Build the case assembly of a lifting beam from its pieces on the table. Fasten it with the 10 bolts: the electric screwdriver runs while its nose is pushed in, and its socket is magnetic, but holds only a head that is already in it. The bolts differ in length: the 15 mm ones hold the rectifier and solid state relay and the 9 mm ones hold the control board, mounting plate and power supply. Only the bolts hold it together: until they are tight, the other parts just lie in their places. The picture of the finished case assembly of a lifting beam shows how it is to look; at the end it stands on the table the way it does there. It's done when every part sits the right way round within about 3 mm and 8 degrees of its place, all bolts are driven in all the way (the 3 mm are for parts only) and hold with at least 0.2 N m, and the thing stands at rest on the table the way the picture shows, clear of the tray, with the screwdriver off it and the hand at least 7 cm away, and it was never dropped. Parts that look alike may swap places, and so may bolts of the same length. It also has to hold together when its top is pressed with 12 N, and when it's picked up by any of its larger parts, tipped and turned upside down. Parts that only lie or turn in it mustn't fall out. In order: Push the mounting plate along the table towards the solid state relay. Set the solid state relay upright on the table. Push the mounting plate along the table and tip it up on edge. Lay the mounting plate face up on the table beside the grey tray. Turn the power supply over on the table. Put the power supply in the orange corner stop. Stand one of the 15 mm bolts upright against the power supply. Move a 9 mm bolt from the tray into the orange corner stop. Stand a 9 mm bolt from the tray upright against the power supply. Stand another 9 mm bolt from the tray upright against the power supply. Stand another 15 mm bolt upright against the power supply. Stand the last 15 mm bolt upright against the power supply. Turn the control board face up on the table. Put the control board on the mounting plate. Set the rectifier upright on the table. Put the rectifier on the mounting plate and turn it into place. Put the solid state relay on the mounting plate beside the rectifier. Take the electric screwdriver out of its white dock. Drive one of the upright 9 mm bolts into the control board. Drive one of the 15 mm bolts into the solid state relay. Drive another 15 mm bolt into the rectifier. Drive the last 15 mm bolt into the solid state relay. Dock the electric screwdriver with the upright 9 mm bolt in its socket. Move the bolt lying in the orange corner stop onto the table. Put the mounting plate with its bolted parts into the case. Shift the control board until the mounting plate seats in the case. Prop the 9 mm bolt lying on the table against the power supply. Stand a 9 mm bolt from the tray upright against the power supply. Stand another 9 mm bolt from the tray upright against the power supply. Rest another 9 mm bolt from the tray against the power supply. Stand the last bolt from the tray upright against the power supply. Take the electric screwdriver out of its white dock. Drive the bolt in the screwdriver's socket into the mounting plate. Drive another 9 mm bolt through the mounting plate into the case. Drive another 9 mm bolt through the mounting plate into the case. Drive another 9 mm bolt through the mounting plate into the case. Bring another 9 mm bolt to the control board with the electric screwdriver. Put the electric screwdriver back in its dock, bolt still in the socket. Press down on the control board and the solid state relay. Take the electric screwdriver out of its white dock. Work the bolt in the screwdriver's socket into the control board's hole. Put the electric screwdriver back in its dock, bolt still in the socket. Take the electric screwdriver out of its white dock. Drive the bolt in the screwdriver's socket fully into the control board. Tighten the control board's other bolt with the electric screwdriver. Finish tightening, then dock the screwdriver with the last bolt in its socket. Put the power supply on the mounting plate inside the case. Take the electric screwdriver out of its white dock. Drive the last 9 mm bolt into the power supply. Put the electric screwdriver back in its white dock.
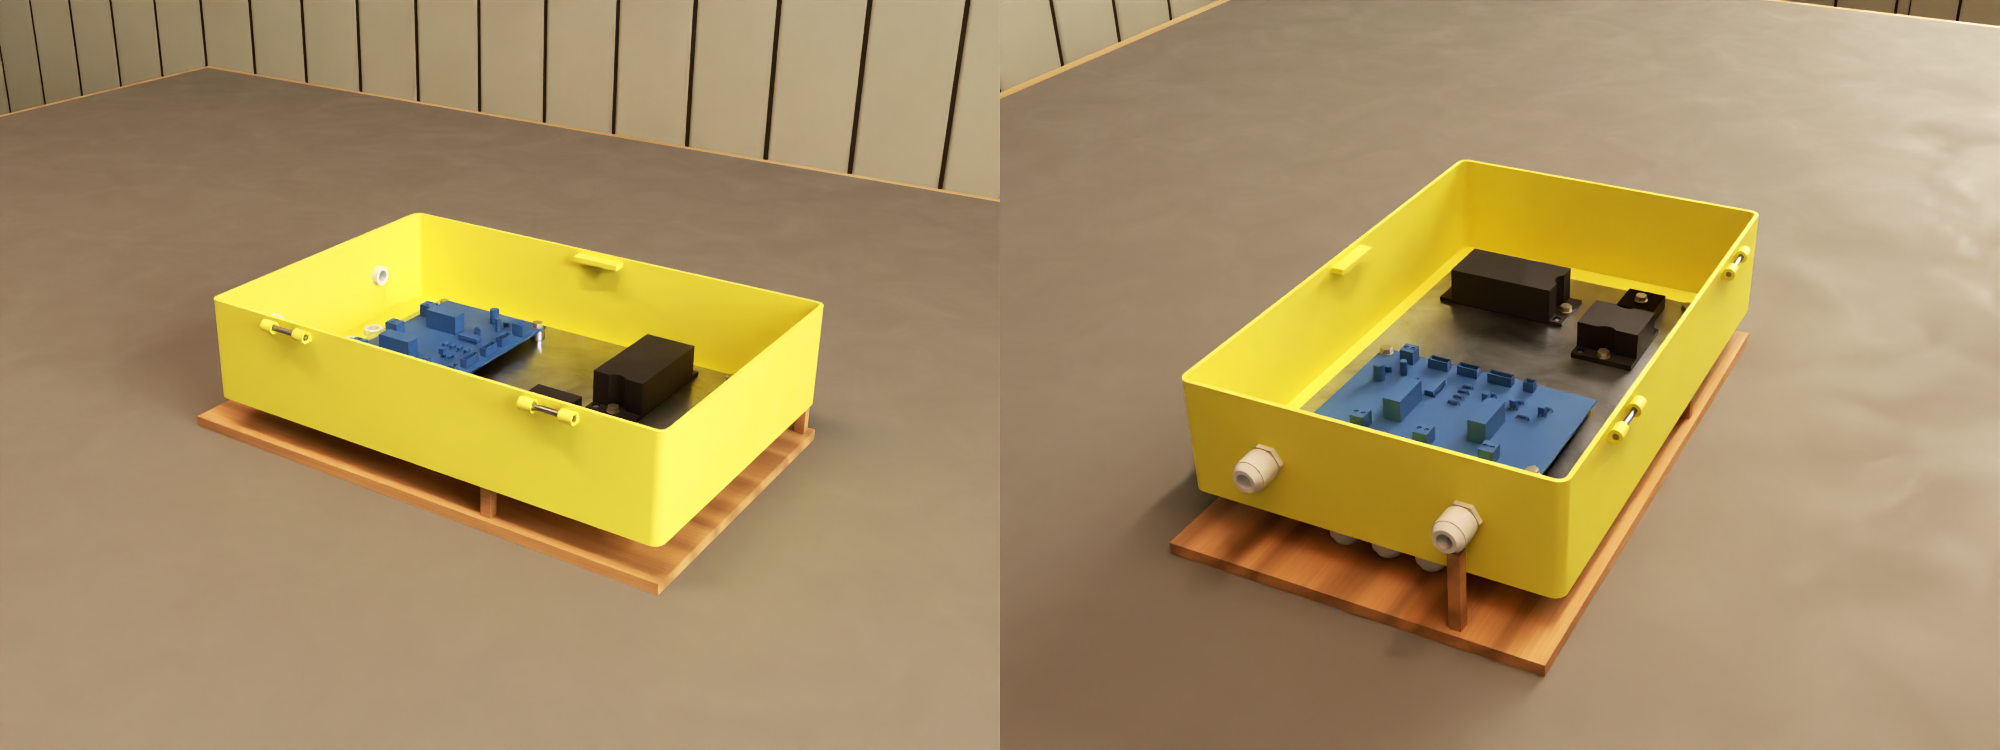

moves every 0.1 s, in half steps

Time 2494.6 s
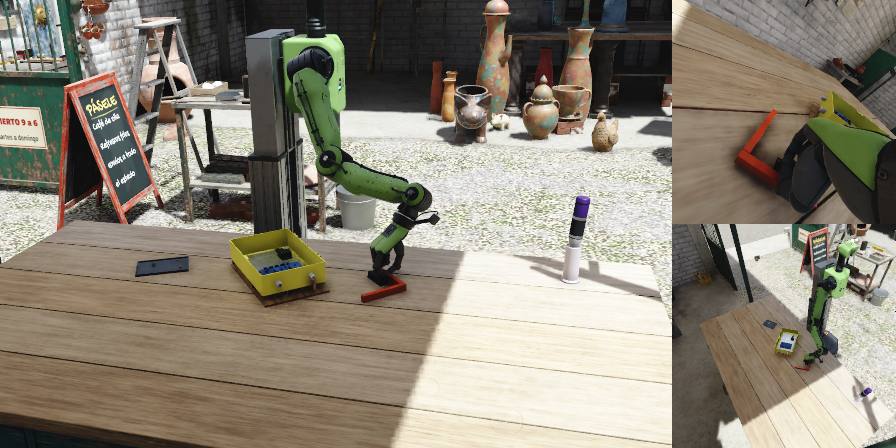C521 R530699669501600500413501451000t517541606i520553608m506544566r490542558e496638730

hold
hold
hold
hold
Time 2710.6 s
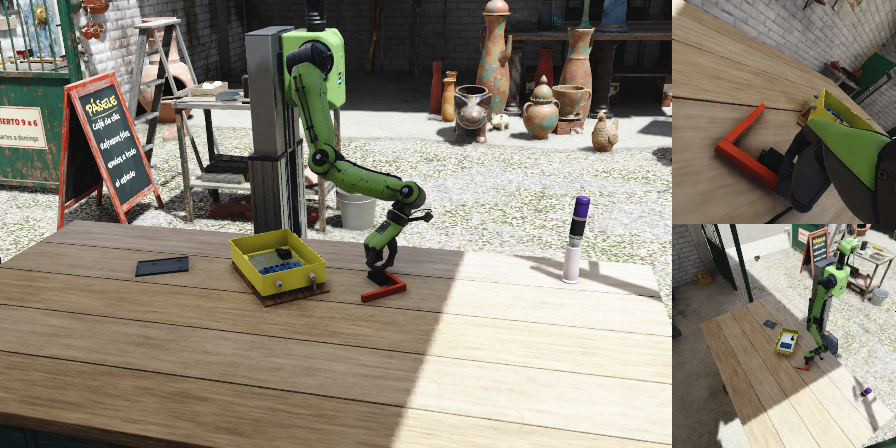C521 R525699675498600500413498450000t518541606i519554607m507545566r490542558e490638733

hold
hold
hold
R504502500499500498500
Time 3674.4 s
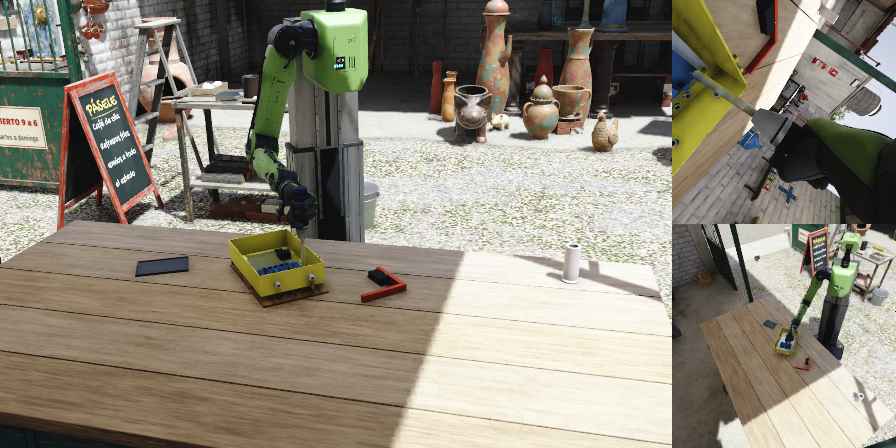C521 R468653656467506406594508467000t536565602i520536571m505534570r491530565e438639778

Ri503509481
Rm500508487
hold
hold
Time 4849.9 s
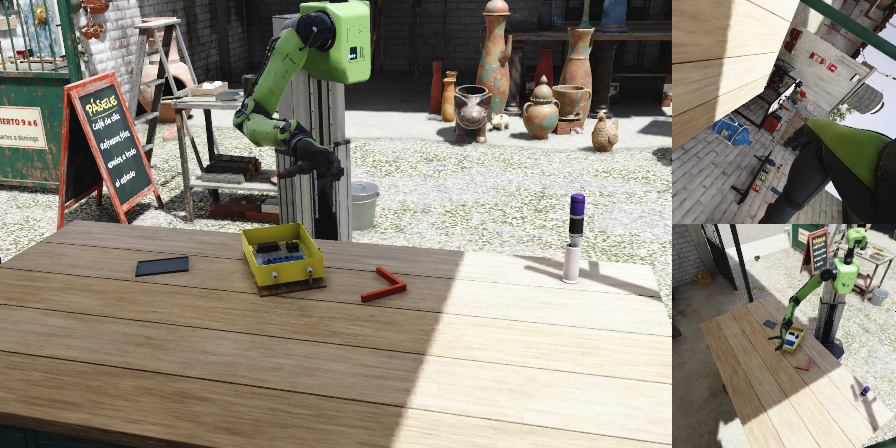C521 R486612613470508405595509471096t515487623i521602625m504606625r488607622e442605729

R579502503497494499500 B500500549
R578502505497494499500 B500500558
R571502511497494499500 B500500566
R562500515 B500500572
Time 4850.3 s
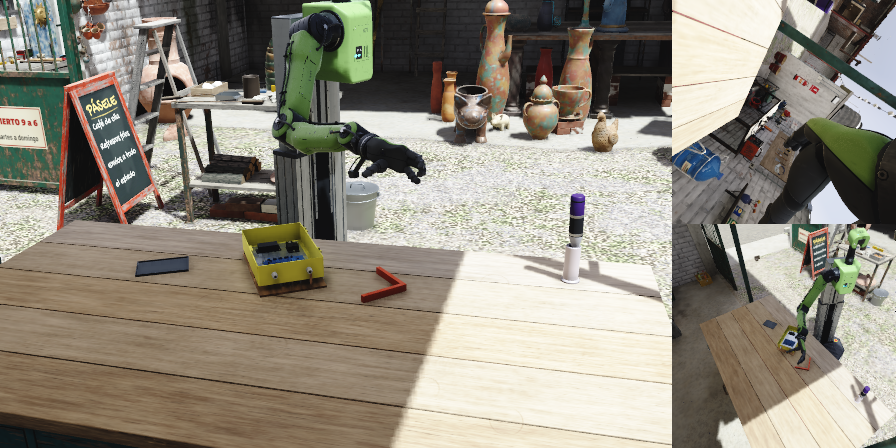C521 R536613617490506401599507490096t515487623i521602625m504606625r488607622e470611723

R553500515498496501500 B500500578
R544500514498496501500 B500500581
R534500515 B500500583
R522500514500498500500 B500500583
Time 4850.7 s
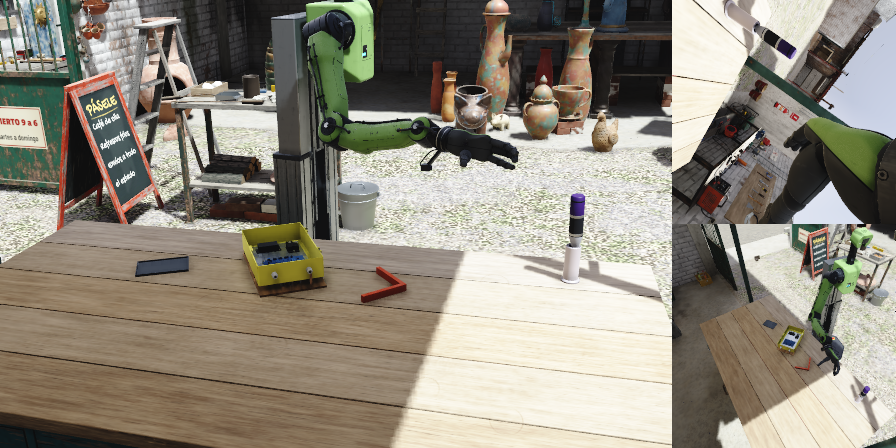C521 R591613637515505401598508516096t515487623i521602625m504606625r488607622e502613724

R511500510 B500500583
R502500504 B500500581
R494500496 B500500577
R483500488 B500500571
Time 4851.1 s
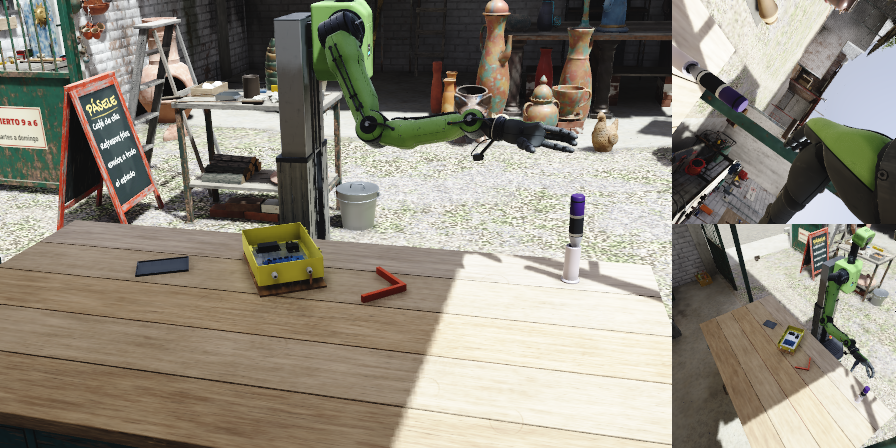C521 R634613665538505408592508538096t515487623i521602625m504606625r488607622e527613729

R473500480502502499500 B500500564
R464498471502504499500 B500500555
R460498462 B500500545
R456498454501504502500 B500500535
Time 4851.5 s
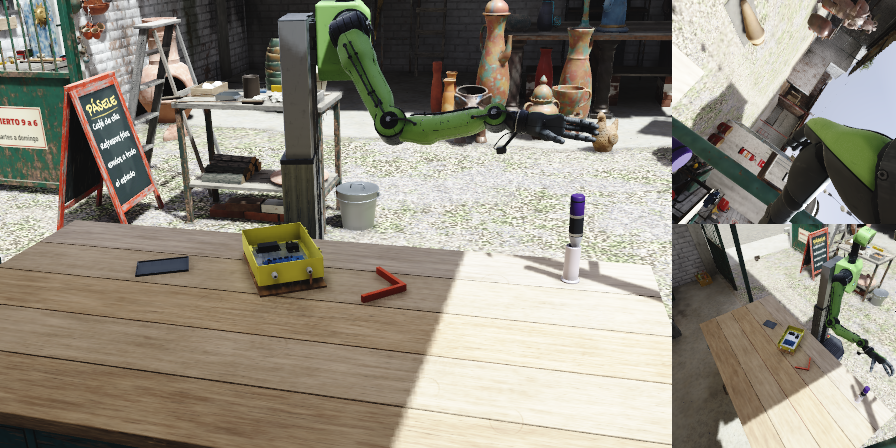C521 R653612684551506414586507551096t515487623i521602625m504606625r488607622e538611731

R454498449501506502500 B500500525
R451496443501506502500 B500500514
R450496442502506504500
R455498446502506504500
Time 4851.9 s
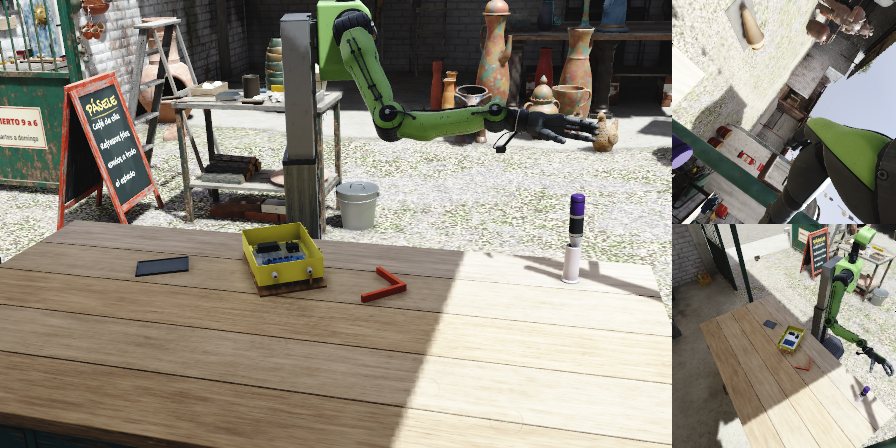C521 R651612680552507415585508552096t515487623i521602625m504606625r488607622e534606724

R468498460
R482498475501502502500
hold
hold
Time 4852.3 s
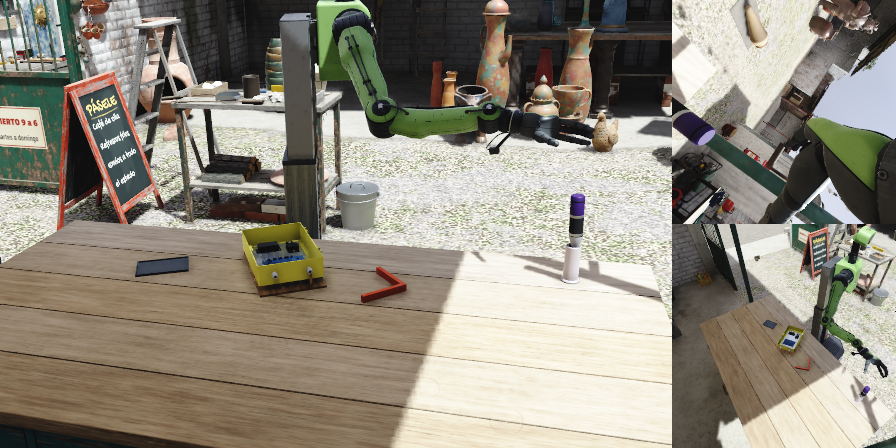C521 R646612674550509414586509551096t515487623i521602625m504606625r488607622e530603720

hold
hold
hold
hold
hold
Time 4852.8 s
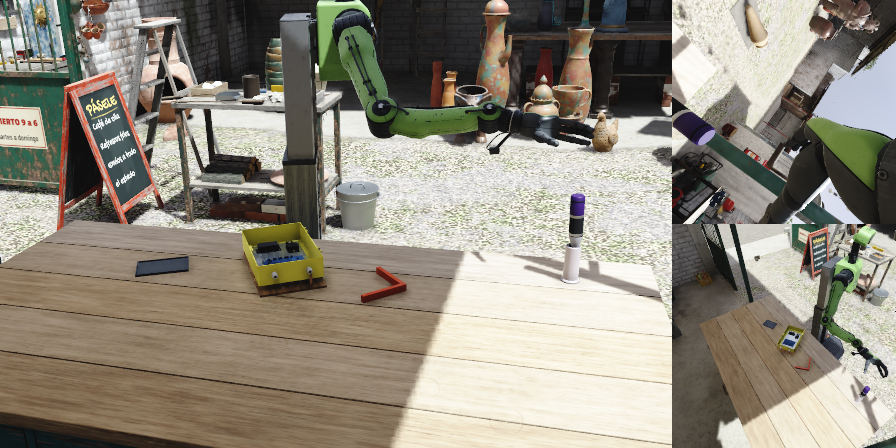C521 R646612674550509414586509550096t515487623i521602625m504606625r488607622e530603720

R500502500
R500512500e500512500
R500528500e500528500
R501544502e499546498
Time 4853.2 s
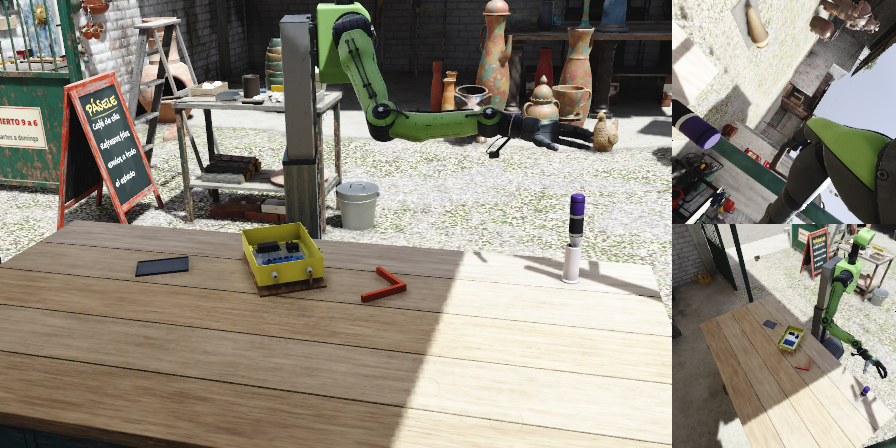C521 R646616674550509414586509550096t515487623i521602625m504606625r488607622e530606720

R501554502e499556498
R500560500e499564498
R500562500e498568496
R498558501e497570495
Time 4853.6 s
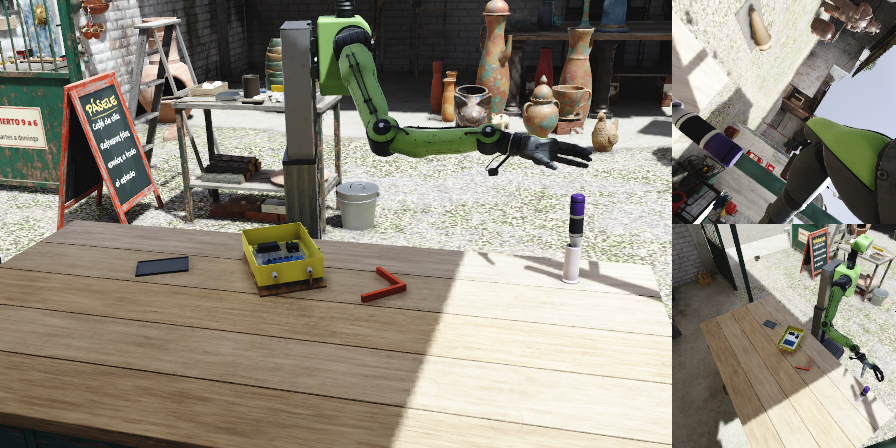C521 R646629674550509414586509551096t515487623i521602625m504606625r488607622e531616721

R498550501e497566493
R498538501e496556491
R500522500e498540492
hold
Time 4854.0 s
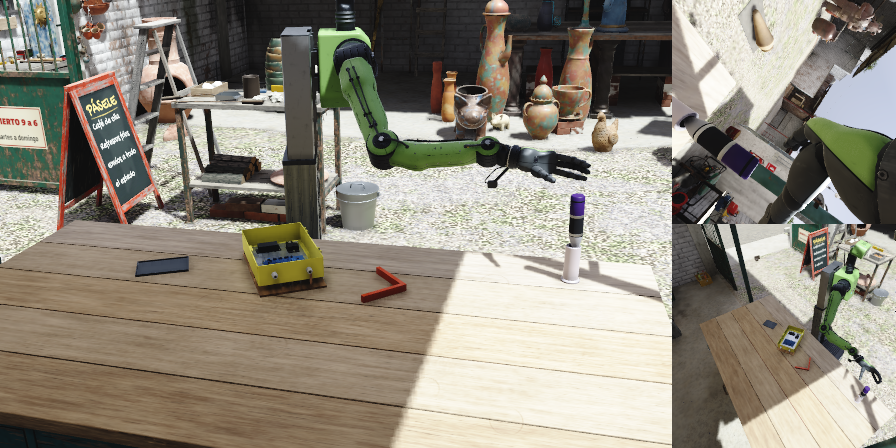C521 R646636674550509414586509550096t515487623i521602625m504606625r488607622e530626720

hold
hold
hold
hold
R500502500
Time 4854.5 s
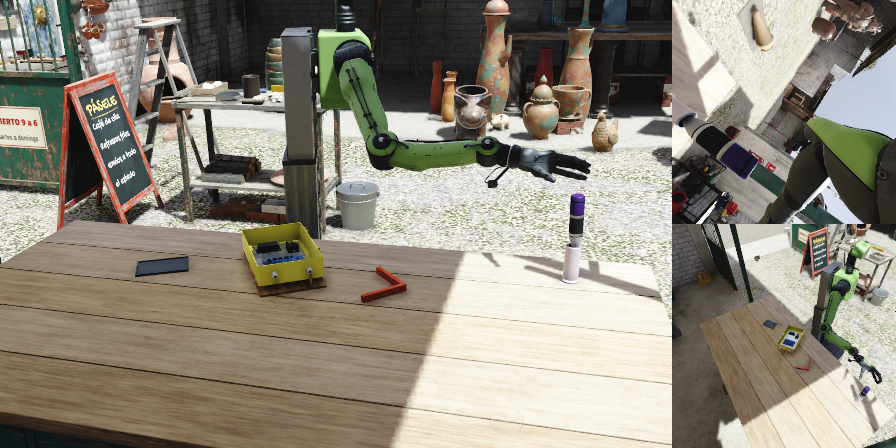C521 R646635674550509414586509550096t515487623i521602625m504606625r488607622e530626720

R500506500
R501516502e500518500
R501530502e499534498
R501546502e499550498
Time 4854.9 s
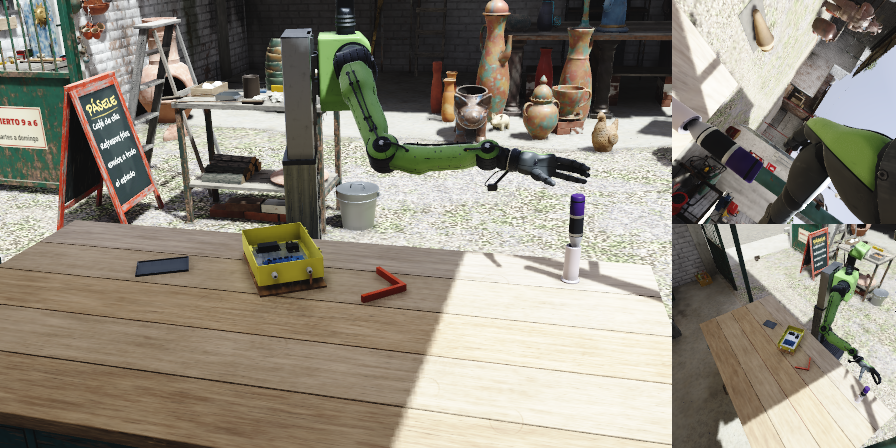C521 R646639674550509414586509550096t515487623i521602625m504606625r488607622e531630720

R500556500e499558498
R500562500e499566498
R498562501e498568496
R498558501e497568495
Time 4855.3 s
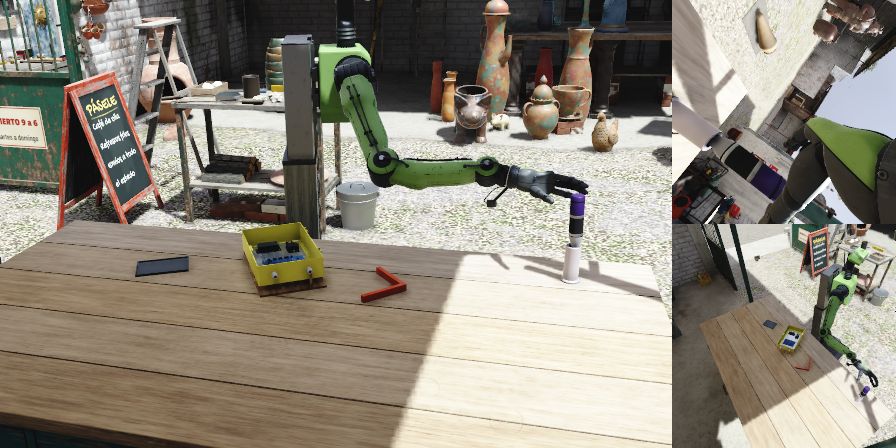C521 R646651674550509414586509551096t515487623i521602625m504606625r488607622e531641721

R498550501e497564493
R500536500e498554492
R500518500e498536492
hold
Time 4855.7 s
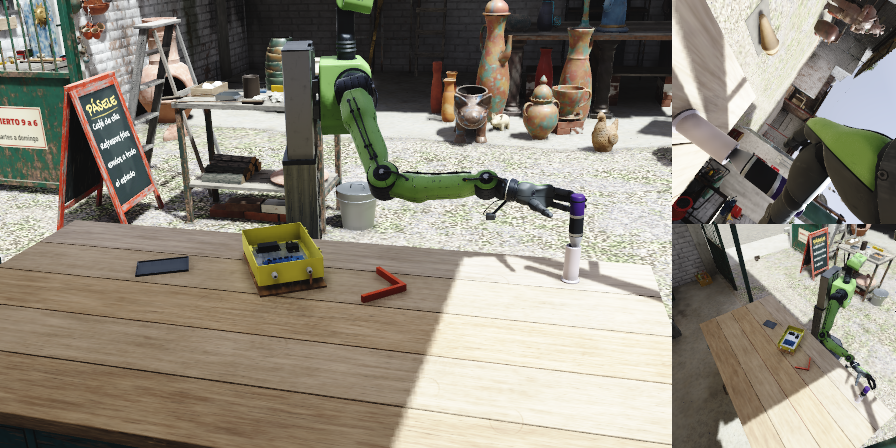C521 R646659674550509414586509550096t515487623i521602625m504606625r488607622e530650720

hold
hold
hold
hold
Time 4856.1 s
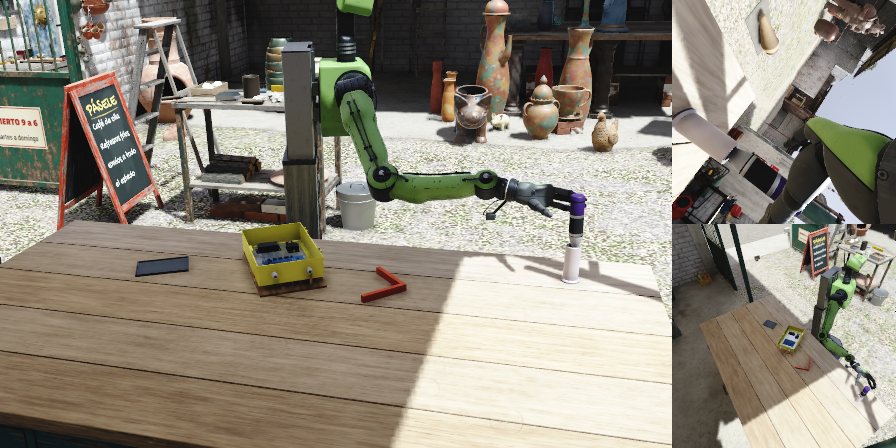C521 R646659674550509414586509550096t515487623i521602625m504606625r488607622e530650720

hold
hold
R497500499
hold
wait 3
